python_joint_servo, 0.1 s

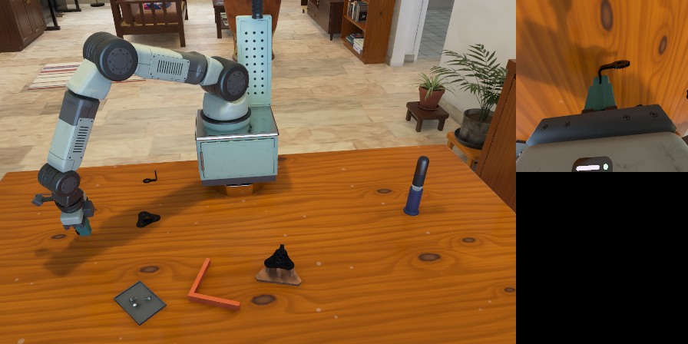R joints 52 61 -2 89 -17 39 -131, 263 -456 46, -25 -1 -97, -97 -3 25, 3. Camera 1198 -45 817, -83 8 -55, 10 99 -1
arm.servo_j([0.908, 1.064, -0.027, 1.560, -0.292, 0.683, -2.281])
arm.gripper.move(0.003)

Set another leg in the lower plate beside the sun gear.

arm.servo_j([0.819, 0.989, -0.049, 1.679, -0.257, 0.652, -2.232])
arm.gripper.move(0.000)
